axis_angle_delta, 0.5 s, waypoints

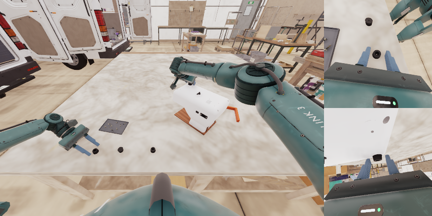R 727 -173 210, 57 -49 -65, 66 75 1, 42. L 388 336 27, -26 -72 -64, -94 34 0, 42. Base. Head 0 40. Camera 114 0 515, 77 0 -64, 0 -100 0

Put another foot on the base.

right position: 0.0 0.0 2.0
left position: 0.0 0.0 -0.8
base: 0.0 0.0 0.0
